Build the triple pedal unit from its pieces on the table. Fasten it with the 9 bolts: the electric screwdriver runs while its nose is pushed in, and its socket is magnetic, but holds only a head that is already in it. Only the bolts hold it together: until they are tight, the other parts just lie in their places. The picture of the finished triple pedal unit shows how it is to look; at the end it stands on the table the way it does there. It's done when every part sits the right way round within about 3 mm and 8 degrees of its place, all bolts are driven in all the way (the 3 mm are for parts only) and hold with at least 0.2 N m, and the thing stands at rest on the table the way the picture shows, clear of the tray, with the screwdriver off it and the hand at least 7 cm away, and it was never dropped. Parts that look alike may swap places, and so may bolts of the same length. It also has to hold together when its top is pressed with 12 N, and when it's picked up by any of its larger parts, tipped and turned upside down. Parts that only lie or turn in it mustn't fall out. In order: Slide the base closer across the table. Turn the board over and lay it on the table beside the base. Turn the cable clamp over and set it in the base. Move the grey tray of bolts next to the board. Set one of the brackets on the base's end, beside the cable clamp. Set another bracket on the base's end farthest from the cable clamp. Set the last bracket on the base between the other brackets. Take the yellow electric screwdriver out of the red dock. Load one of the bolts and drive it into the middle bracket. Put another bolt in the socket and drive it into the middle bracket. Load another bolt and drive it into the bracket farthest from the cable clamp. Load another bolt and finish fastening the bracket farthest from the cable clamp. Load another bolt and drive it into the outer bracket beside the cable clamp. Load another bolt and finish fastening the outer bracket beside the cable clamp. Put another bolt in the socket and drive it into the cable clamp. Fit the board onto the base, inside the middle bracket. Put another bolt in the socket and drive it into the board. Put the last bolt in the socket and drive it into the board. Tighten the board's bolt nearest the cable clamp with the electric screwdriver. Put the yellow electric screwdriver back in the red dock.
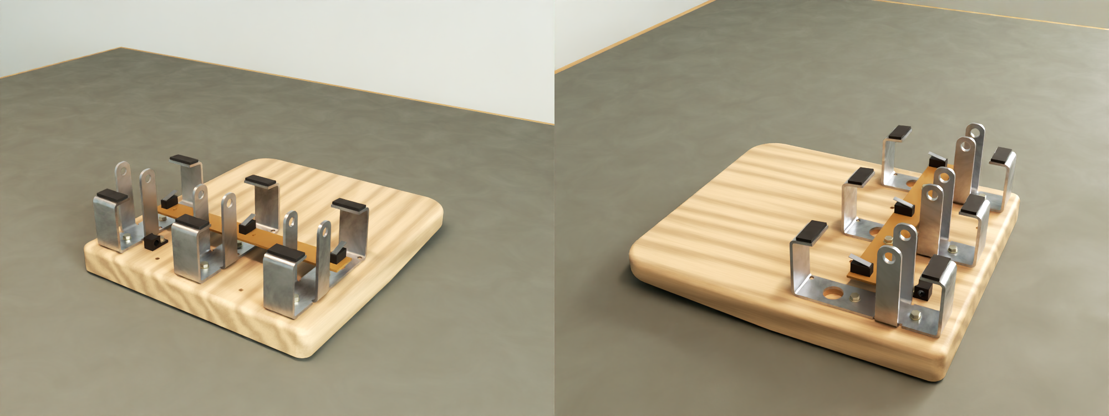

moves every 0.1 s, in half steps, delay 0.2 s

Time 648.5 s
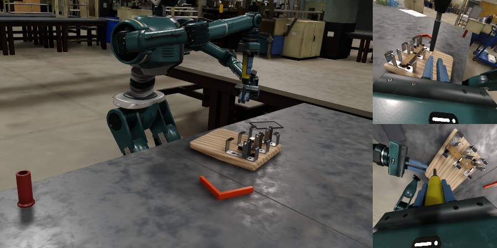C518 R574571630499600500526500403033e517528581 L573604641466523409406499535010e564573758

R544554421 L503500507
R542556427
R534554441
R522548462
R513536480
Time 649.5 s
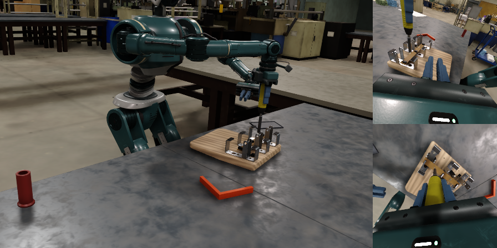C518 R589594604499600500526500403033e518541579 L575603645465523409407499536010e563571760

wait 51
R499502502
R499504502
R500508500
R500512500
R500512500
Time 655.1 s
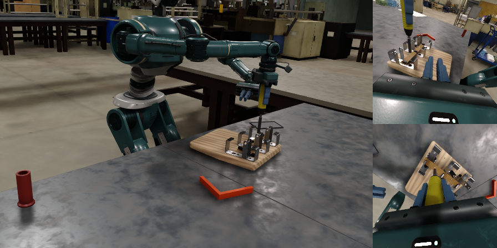C518 R589595604499600500526500403033e518541579 L575603645465523409407499536010e563571760

R500510500
R500508500
R500506500
R500504500
R500504500
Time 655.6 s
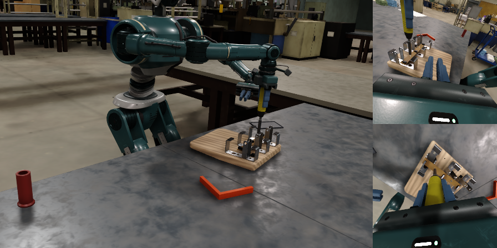C518 R589598604499600500526500403033e518543579 L575603645465523409407499536010e563571760

R500502500
R500500500
hold
hold
hold
hold
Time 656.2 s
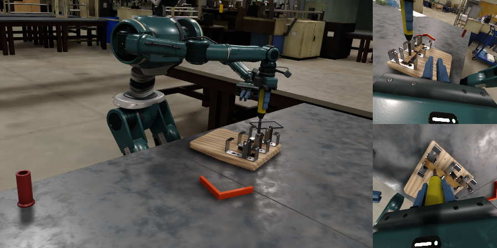C518 R589600604499600500526500403033e518544579 L575603645465523409407499536010e563571760

R500500500
R502502501
R502504501
R499504502
hold
R500502500
hold
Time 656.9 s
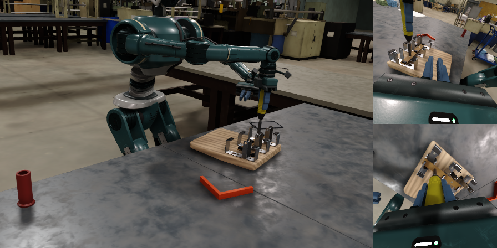C518 R589600604499600499526500403033e518544580 L575603645465523409407499536010e563571760

hold
hold
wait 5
R500506500
R500508500
R500510500
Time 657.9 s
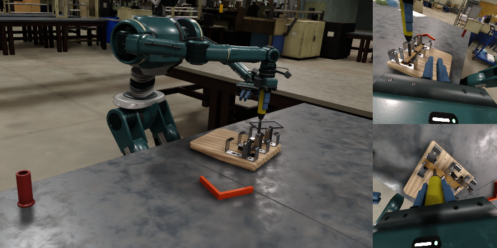C518 R589600604499600500526500403033e518544580 L575603645465523409407499536010e563571760

R500510500
R500510500
R500510500
R500512500
hold
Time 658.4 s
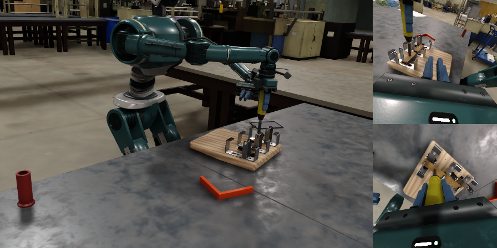C518 R589601604499600499526500403033e518544580 L575603645465523409407499536010e563571760

hold
R500512500
hold
R500512500
hold
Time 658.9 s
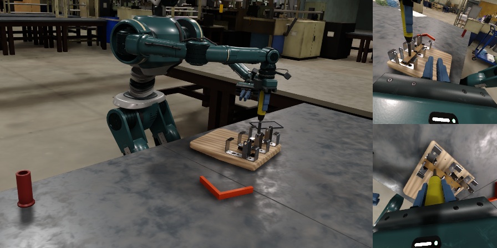C518 R589602604499600499526500403033e518545580 L574603645465523409407499536010e563571760

R500512500
R500514500
hold
hold
hold
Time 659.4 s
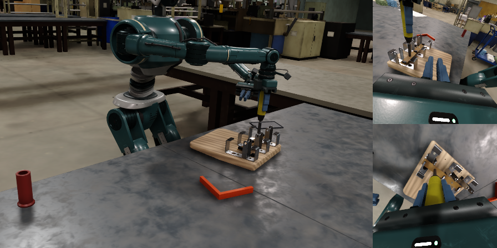C518 R589602604499600499526500403033e518545580 L574603645465523409407499536010e563571760

hold
hold
R500514500
hold
hold
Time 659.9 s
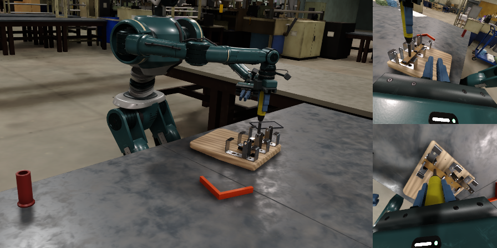C518 R589602604499600499526500403033e518545580 L574603645465523409407499536010e563571760

hold
hold
hold
hold
hold
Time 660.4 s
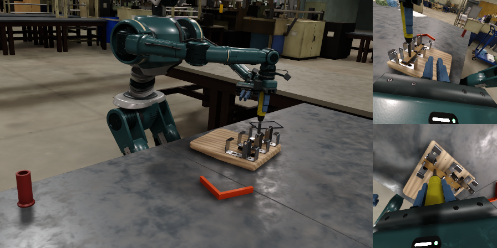C518 R589602604499600499526500403033e518545580 L574603645465523409407499536010e563571760

hold
hold
hold
hold
hold
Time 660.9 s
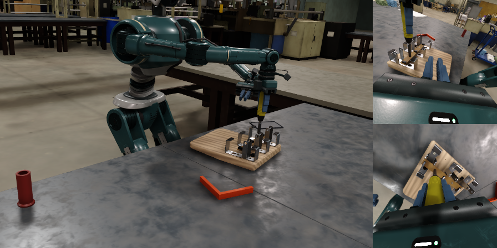C518 R589603604499600500526500403033e518545580 L574603645465523409407499536010e563571760

R500506500
R501500503
R499484502
R499468502
R496448495
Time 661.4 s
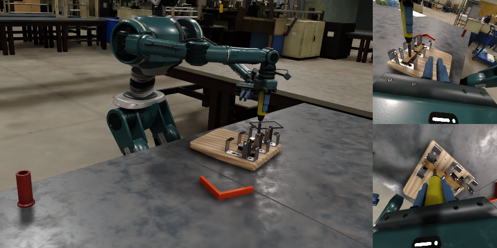C518 R589602604499600499526500403033e518545580 L575603645465523409407499536010e563571760

R492438487
R478450467500502500500
R463466447
R452480431
R448488426
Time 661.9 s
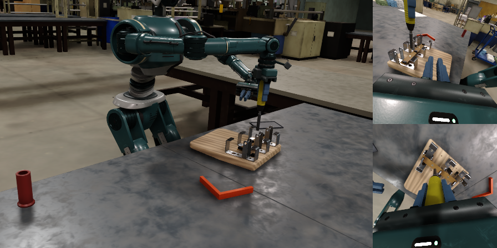C518 R586590599499600500525500403033e516539576 L575603645465523409407499536010e563571760

R456504438
R469520456
R484526477
R494518491
R500508500 L500500500
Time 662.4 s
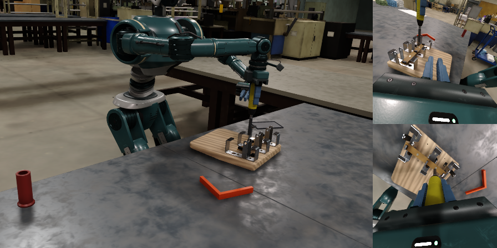C518 R575591584499600500525500403033e504539560 L575603645465523409407499536010e563571760

hold
hold
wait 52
R500502500
R500510500
R500516500
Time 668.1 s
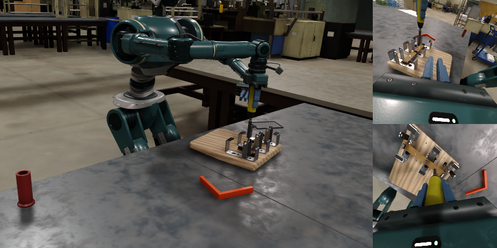C518 R575593583499600500525500403033e503541560 L575603645465523409407499536010e563571760

R500520500
R500520500
R500518500
R500514500
R499510502
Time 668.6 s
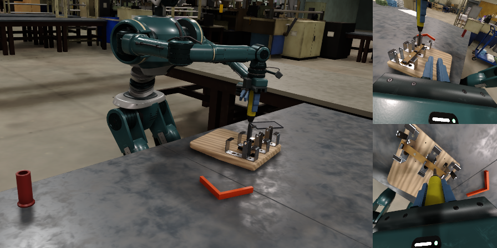C518 R575597583499600500525500403033e504543560 L575603645465523409407499536010e563571760

R499506502
R500504500
R500506500
R500508500
hold
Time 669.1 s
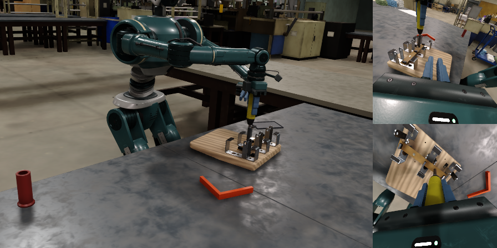C518 R575600583499600500525500403033e504544560 L575603645465523409407499536010e563571760

R498506499
hold
hold
hold
hold
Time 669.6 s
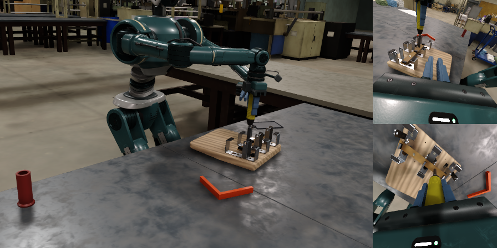C518 R575600583499600500525500403033e503544560 L575603645465523409407499536010e563571760

hold
hold
R500510500
R500512500
hold
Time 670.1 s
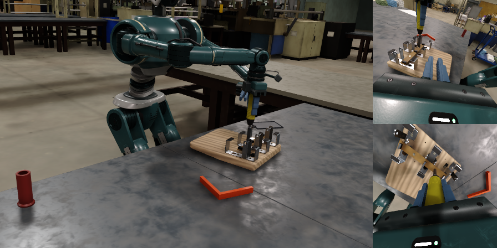C518 R575600583499600500525500403033e503544560 L575603645465523409407499536010e563571760

R497512501
R500512500
R500512500
R500512500
R500512500
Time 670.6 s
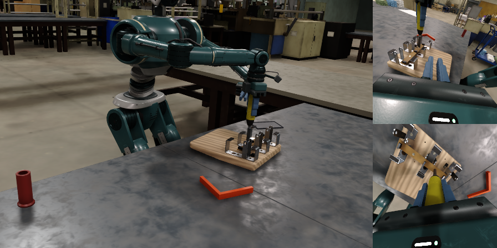C518 R575601583499600499525500403033e504545560 L575603645465523409407499536010e563571760

R500514500
hold
hold
hold
R500514500
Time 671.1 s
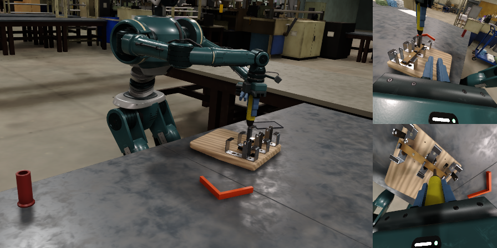C518 R575602583499600499525500403033e504545560 L575603645465523409407499536010e563571760

hold
R500514500
hold
hold
hold
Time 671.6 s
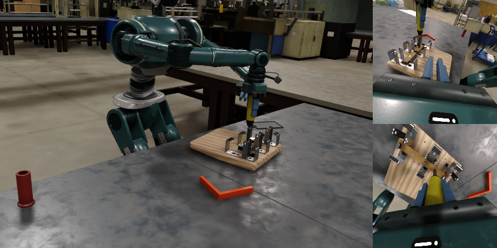C518 R575602583499600499525500403032e504545560 L574603645465523409407499536010e563571760

hold
hold
hold
hold
hold
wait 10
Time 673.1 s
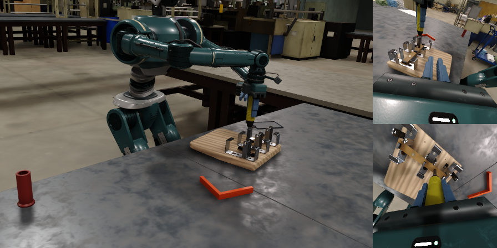C518 R575602583499600499525500403032e504545560 L575603645465523409407499536010e563571760

hold
hold
hold
hold
hold
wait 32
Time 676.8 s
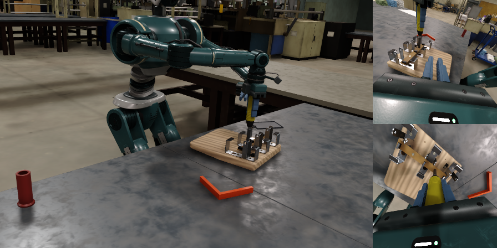C518 R575602583499600499525500403032e504545560 L575603645465523409407499536010e563571760

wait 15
R500508500
R500502500
R499492502
R499476502500502500500
R500454500500512500500
R500430500502530501500
R500426500500536500500
R500420500500530500500
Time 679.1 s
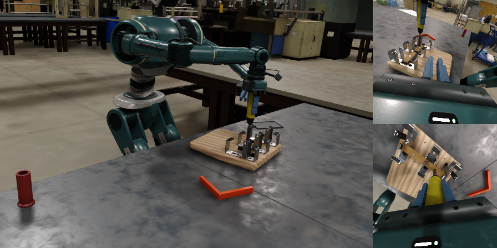C518 R575597583499600499522500402032e503543559 L575603645465523409407499536010e564571760

R500430500500518500500
R500454500
R500478500500502500500
R501490498
R500496500
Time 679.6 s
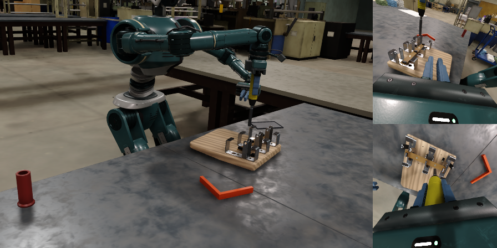C518 R575580583499600500500500400032e504534560 L575603645465523409407499536010e563571760

hold
hold
B500499498
B500497490
B500492477
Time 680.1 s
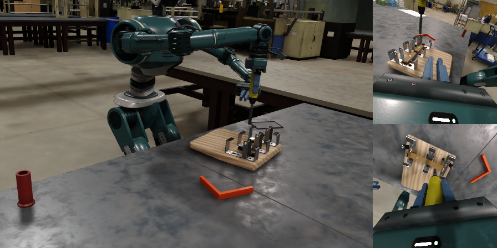C518 R575579583499600500499500400032e504534561 L575603645465523409407499536010e563571760

B500487462
B499483449
B499479439
B499477431
B498475427
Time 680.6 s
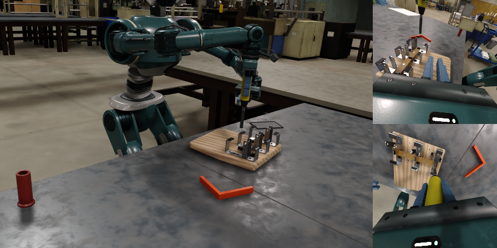C518 R563579568499600500489500401032e489534553 L569603630456523413411499545010e570571745

B498475427
B498476430
B499479435
B499481443
B500485455
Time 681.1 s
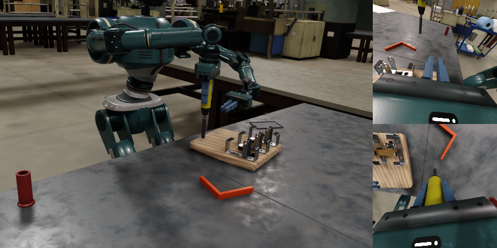C518 R524579537499600501463501407032e449534542 L546603594434523428426499567010e577572706

B500489468
B500495483
hold
hold
hold
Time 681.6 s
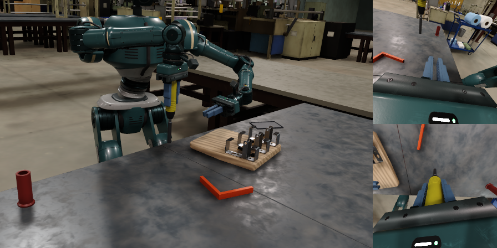C518 R499579524499600501450501414032e426534540 L530603578424523439437499577010e577571683

hold
hold
hold
hold
hold
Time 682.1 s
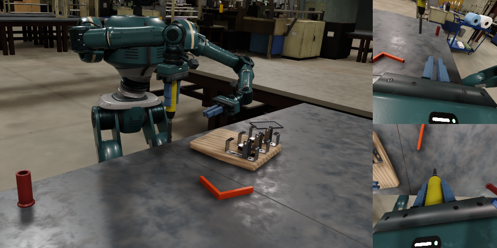C518 R499579524499600501450500414032e426534540 L530603578424523439437499578010e578571683

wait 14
R498498499 L500498500
R492498497500498500500 L502490501
R479500491500496500500 L502478501
R455500481500494500500 L500454500
R433500471500492500500 L500440500
R417498463500488500500 L500442500
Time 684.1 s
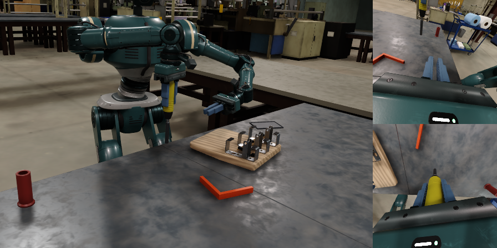C518 R496579523499600501451500413032e424534540 L530600578424523439437499578010e578570683

R408496457500486500500 L501456503
R404496457500486500500 L499474502
R402498456502486501500 L500490500
R401498455502484501500
R399498454500484500500
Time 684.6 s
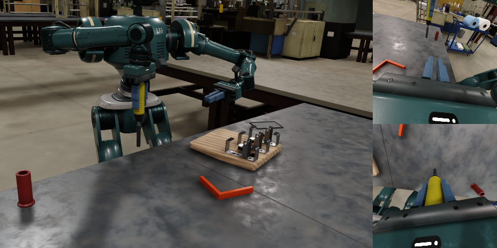C518 R473579512499600500462500408032e404535537 L530588578424523439437499577010e579565685

R398500455500486500500
R398502458500486500500
R401502458499486502500
R401502458499486502500 L500500500
R401502458500486500500
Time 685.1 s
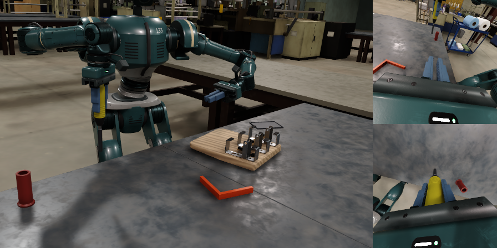C518 R445580500499600501476500403032e385537540 L530588578424523439437499578010e579565685

R398502458500484500500
R398500455500484500500
R399498454500486500500
R404500457499486502500e478494512
R412504462499486502500
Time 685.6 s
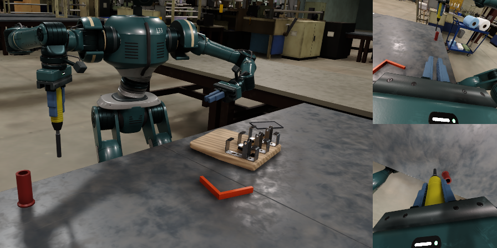C518 R418581488499600501489500401032e372539545 L530588578424523439437499578010e579565685

R428508468499490502500
R450512475500492500500
R474510485 L500500500
R492504495
hold
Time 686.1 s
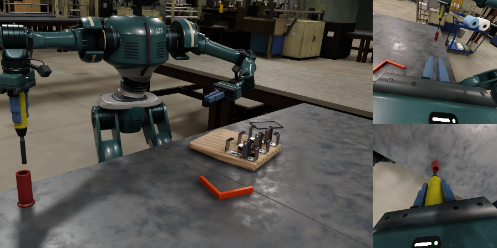C518 R398583479498600501499501400032e369539547 L530588578424523439437499578010e579565685

hold
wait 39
R499498502
R499500502
R499506502
R499518502498500499500
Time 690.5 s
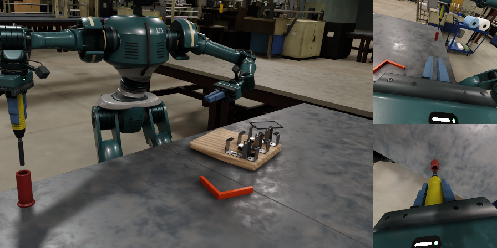C518 R398584479498600500499500400032e369539547 L530588578424523439437499578010e579565685

R499530502
R497544501
R499556502
R500564500
R502566501
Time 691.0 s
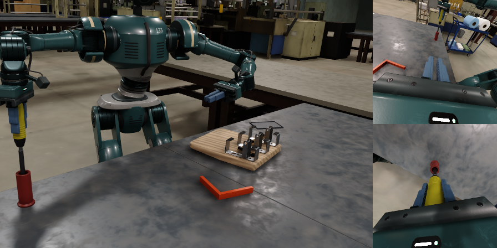C518 R397592479499600500499500400032e367541547 L530588578424523439437499578010e579565685

R502562501
R502554501
R502540501
R501528503
R500516500
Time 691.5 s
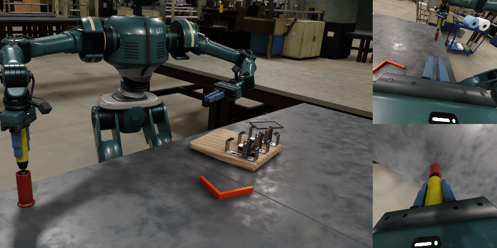C518 R398608479499600500499500400032e367547547 L530588578424523439437499578010e579565685

R498508499
R500502500
hold
hold
hold
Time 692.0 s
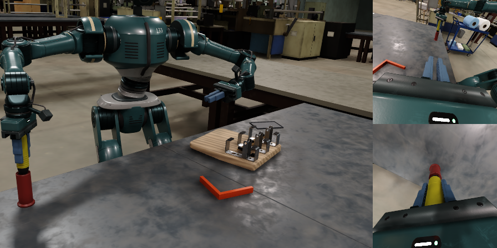C518 R398613479499600500499500400032e368549547 L530588578424523439437499578010e579565685

hold
hold
hold
R502502501501500498524
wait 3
R497500501
hold
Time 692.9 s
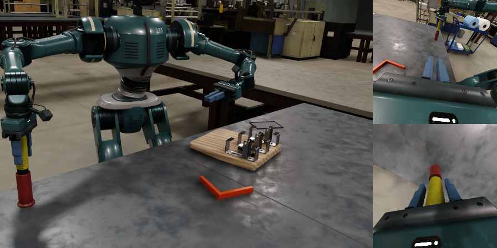C518 R398613480499600500499500400052e368549547 L530588578424523439437499578010e579565685

hold
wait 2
R500498500
R500492500
R499474502
R499454502
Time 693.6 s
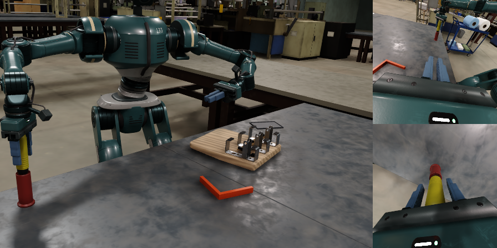C518 R398612480499600500499500400056e368549547 L530588578424523439437499578010e579565685

R502436501
R503426499
R500420500
R499422502e501468498
R500430500
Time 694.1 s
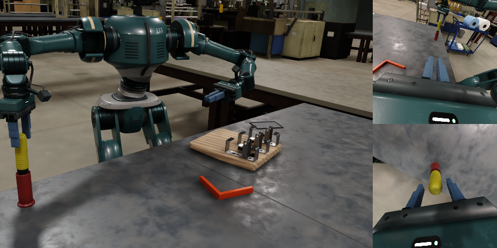C518 R398599480499600500499500400056e367545548 L530588578424523439437499578010e579565685

R503442499
R502462501
R500478500
hold
hold
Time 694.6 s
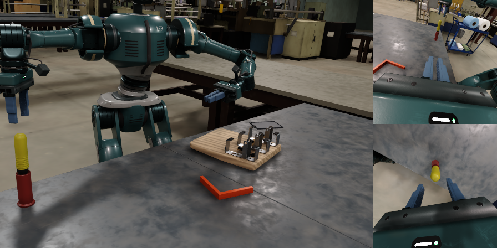C518 R398582480499600500499500400056e367539547 L530588578424523439437499578010e579564685

hold
hold
hold
hold
hold
